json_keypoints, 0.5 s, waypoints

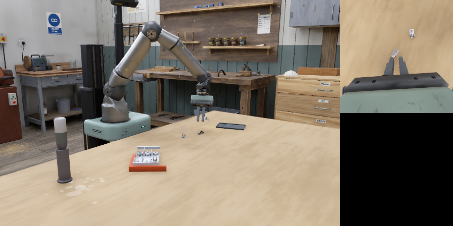R 473 182 69, 18 -43 -88, -92 -40 0, 14. Base. Camera 1265 -1087 430, -60 77 -22, 79 61 0
{"arm": {"points": [450.7, 233.8, 174.9, 488.2, 189.1, 68.7, 457.5, 175.7, 68.8]}, "base": [0.0, 0.0, 0.000]}

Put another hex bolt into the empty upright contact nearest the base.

{"arm": {"points": [490.7, 287.1, 185.8, 512.0, 276.4, 67.0, 480.5, 265.0, 67.1]}, "base": [0.0, -0.2, 0.000]}
